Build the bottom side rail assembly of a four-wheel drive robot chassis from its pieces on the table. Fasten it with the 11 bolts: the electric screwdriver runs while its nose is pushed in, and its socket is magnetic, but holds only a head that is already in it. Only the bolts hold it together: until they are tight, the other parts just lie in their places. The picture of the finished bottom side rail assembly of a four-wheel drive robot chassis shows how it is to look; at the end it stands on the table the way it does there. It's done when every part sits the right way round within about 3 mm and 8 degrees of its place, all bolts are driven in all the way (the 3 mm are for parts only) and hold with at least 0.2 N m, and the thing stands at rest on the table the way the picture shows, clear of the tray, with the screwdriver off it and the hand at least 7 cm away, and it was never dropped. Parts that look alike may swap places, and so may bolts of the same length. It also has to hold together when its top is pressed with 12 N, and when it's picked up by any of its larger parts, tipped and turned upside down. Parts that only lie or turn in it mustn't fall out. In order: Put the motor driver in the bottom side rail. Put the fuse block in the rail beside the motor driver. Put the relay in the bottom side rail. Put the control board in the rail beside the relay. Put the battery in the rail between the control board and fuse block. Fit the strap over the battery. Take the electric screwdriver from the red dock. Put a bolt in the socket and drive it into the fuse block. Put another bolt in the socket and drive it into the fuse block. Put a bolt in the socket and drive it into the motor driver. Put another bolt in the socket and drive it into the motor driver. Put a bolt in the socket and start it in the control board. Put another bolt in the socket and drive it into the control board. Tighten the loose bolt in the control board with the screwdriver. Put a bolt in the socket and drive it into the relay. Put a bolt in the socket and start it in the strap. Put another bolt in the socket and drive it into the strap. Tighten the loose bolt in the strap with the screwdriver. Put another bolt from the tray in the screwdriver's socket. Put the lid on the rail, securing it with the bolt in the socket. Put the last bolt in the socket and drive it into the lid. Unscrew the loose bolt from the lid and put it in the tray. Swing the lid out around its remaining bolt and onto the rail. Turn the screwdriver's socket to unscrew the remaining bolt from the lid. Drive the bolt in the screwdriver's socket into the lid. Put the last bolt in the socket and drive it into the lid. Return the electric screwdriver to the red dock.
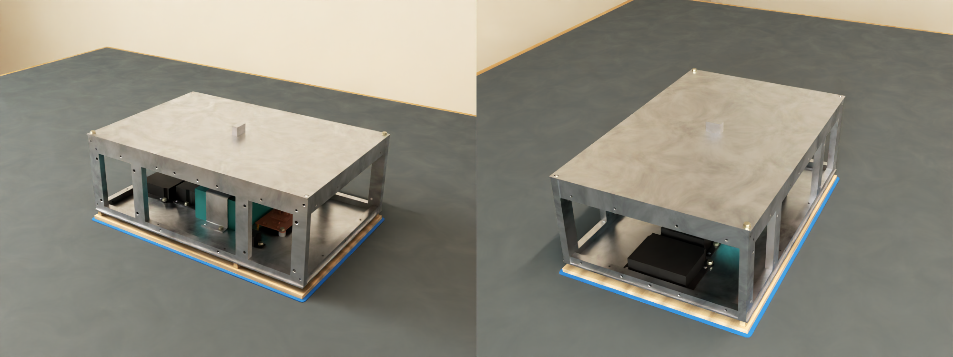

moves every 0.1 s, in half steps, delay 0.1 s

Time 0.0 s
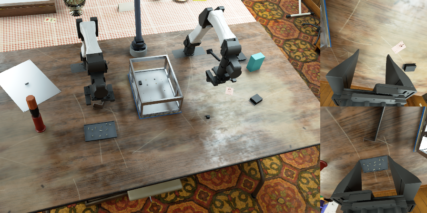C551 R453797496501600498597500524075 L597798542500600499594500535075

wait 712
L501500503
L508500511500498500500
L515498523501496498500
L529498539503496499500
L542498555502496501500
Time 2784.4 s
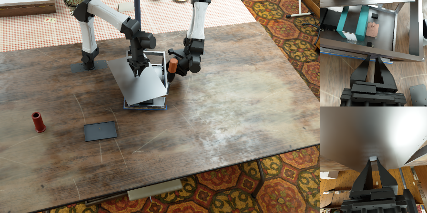C551 R496794532514586451592506538017 L531810567431573499496497600016

hold
hold
hold
hold
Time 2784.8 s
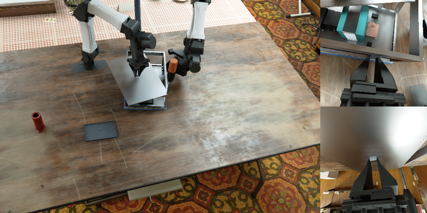C551 R496794532514586451592506538017 L531810567431573499496497600016

hold
hold
hold
hold
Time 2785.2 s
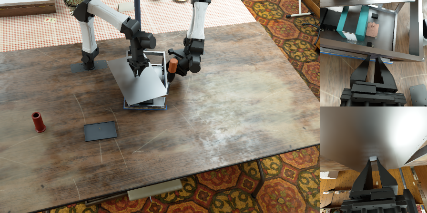C551 R496794532514586451592506538017 L531810567431573499496497600016

hold
hold
hold
hold
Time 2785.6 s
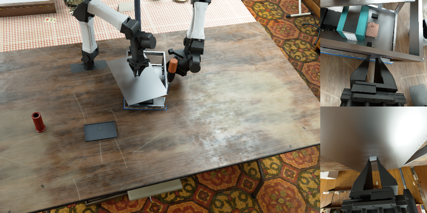C551 R496794532514586451592506538017 L531810567431573499496497600016

hold
hold
hold
hold
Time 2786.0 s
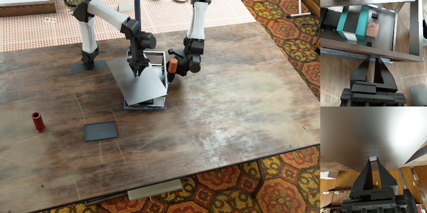C551 R496794532514586451592506538017 L531810567431573499496497600016

hold
hold
hold
hold
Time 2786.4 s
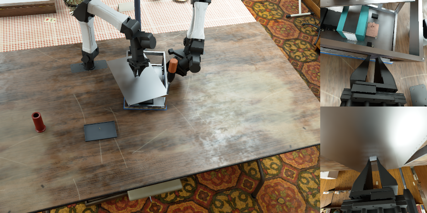C551 R496794532514586451592506538017 L531810567431573499496497600016

hold
hold
hold
hold
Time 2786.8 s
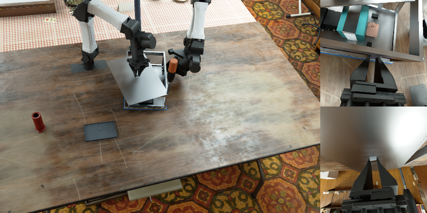C551 R496794532514586451592507538017 L531810567431573499496497600016

hold
hold
hold
hold
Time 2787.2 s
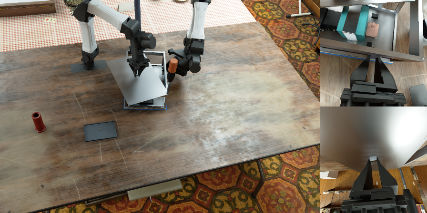C551 R496794532514586451592507538017 L531810567431573499496497600016

hold
hold
hold
hold
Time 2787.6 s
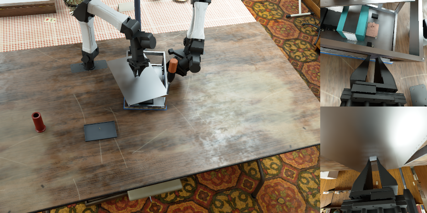C551 R496794532514586451592507538017 L531810567431573499496497600016

hold
hold
hold
hold
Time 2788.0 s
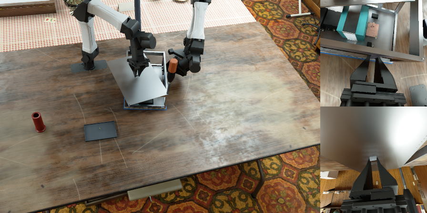C551 R496794532514586451592507538017 L531810567431573499496497600016

R504466453471512492500 L529542514
R506470461477510493500 L524536510506500474500
R507476468482508491500 L520530505505500480500
R510480476489506490500 L514520503503498486500
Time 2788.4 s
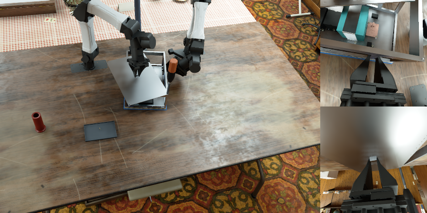C551 R496794532515586451592506539017 L531810567431573499496497600016

R513484484494502490500 L507512504502498492500
R513488493496500489500 L502504501501500498500
R514490498498500490500 L500500500500500500500
R513490497500500491500 L499500502500500500500
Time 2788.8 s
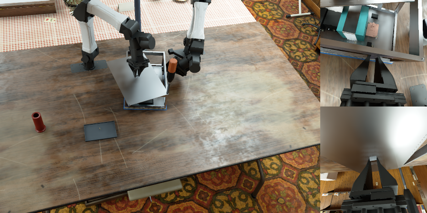C551 R496794532516587453592504539017 L531810567431573500497497600016

L500500500
L500500500
hold
hold
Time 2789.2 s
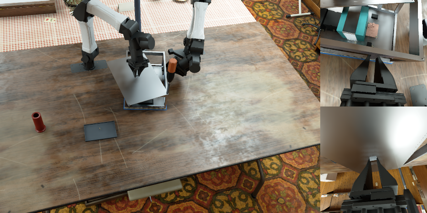C551 R496794532516587454592504539017 L531810567431573499497497600016

hold
hold
hold
hold
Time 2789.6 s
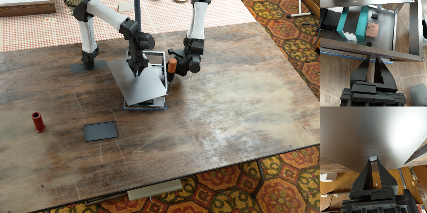C551 R496794532516587454592503539017 L531810567431573499497497600016

hold
hold
hold
hold
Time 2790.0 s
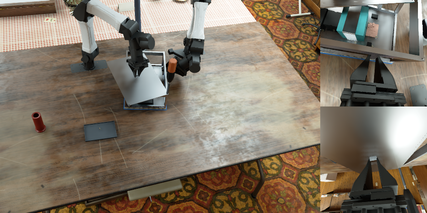C551 R496794532516587454592503539017 L531810567431573499497497600016

hold
hold
hold
hold
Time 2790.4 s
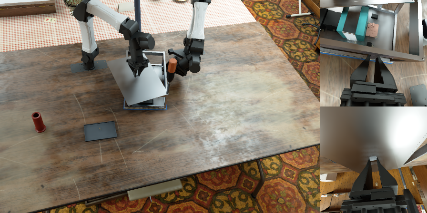C551 R496794532516587454592503539017 L531810567431573499497497600016

hold
hold
hold
hold
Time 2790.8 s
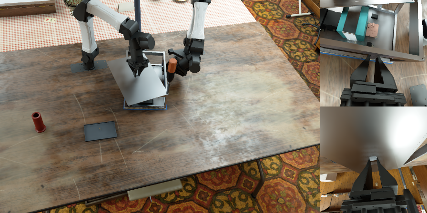C551 R496794532516587454592503539017 L531810567431573499497497600016

L500500500500500500518
hold
hold
hold
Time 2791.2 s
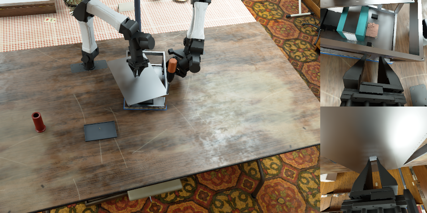C551 R496794532517587454592503539017 L531810567431573499497497600034

hold
hold
hold
hold
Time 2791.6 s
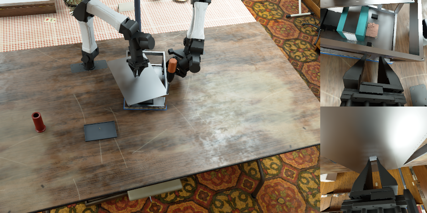C551 R496794532517587454592503539017 L531810567431573499497497600034

hold
hold
hold
hold
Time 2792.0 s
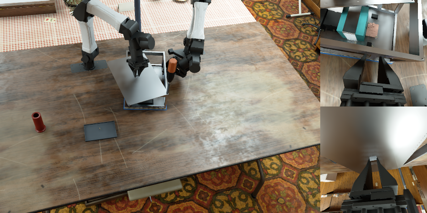C551 R496794532517587454592503539017 L531810567431573499497497600034

hold
hold
hold
hold
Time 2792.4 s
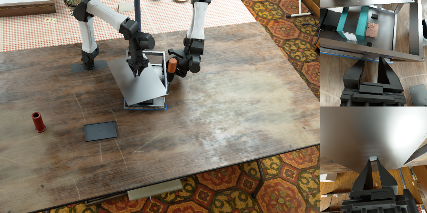C551 R496794532517587454592503539017 L531810567431573499497497600034

hold
hold
hold
hold
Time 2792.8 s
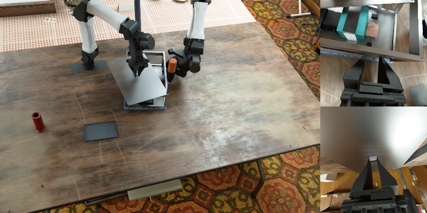C551 R496794532517587454592503539017 L531810567431573499497497600034

hold
hold
hold
hold
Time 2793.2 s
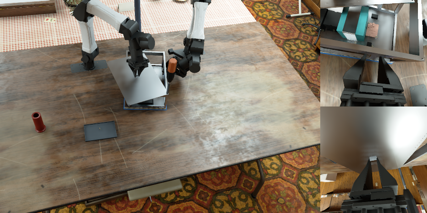C551 R496794532517587454592503539017 L531810567431573499497497600034

hold
hold
hold
hold
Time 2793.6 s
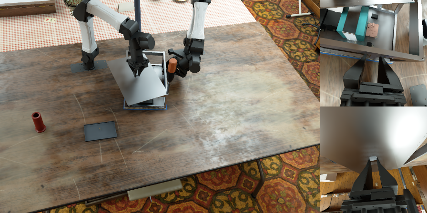C551 R496794532517587454592503539017 L531810567431573499497497600034

hold
hold
hold
hold
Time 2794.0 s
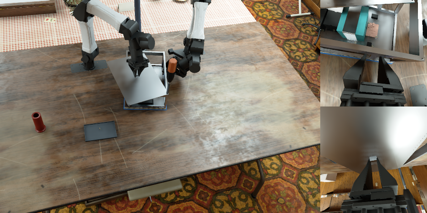C551 R496794532517587454592503539017 L531810567431573499497497600034

hold
hold
hold
hold
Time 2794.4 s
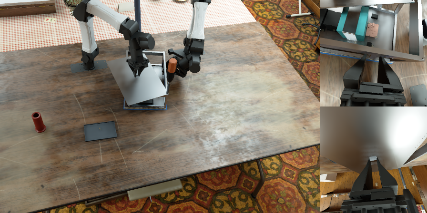C551 R496794532517587454592503539017 L531810567431573499497497600034

hold
hold
hold
hold
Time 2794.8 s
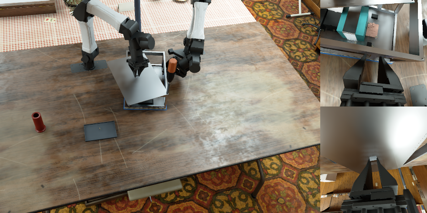C551 R496794532517587454592503539017 L531810567431573499497497600034

hold
hold
hold
hold
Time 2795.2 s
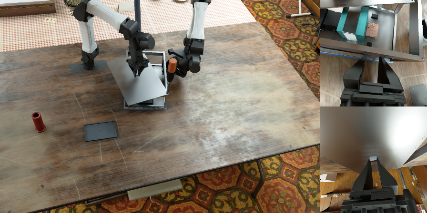C551 R496794532517587454592503539017 L531810567431573499497497600034

hold
hold
hold
hold
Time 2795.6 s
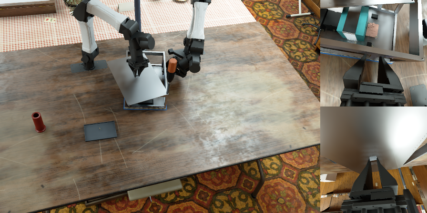C551 R496794532517587454592503540017 L531810567431573499497497600034

hold
hold
hold
hold
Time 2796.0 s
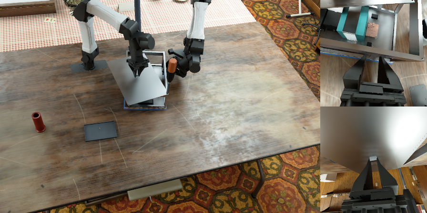C551 R496794532517587454592503540017 L531810567431573499497497600034

hold
hold
hold
hold
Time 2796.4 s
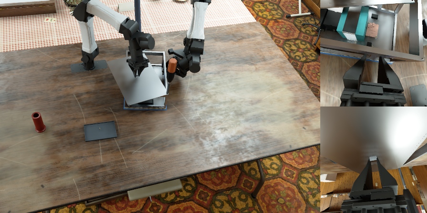C551 R496794532517587454592503540017 L531810567431573499497497600034

hold
hold
L504500500
L512500499
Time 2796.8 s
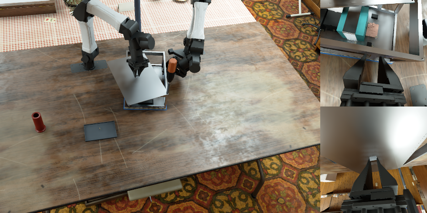C551 R496794532517587454592503540017 L531810567431573499497497600034

L521498499
L527496500
L530488499
L527476496497502501500
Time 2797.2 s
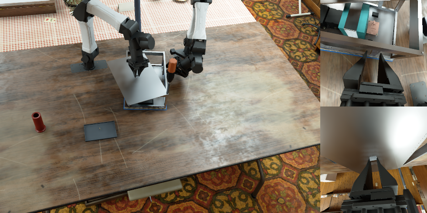C551 R496794532517587454592503540017 L535810567431573499497498600034

L520456488491504500500
L513438479484506501500
L508426475475508501500
L505424476470512501500
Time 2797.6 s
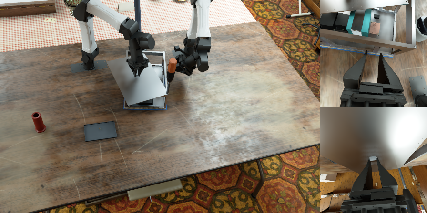C551 R496794532517587454592503540017 L539803564431572497498503600034

L503428477467514499500
L500436478462514499500
L499446479462514499500
L500452482461516498500
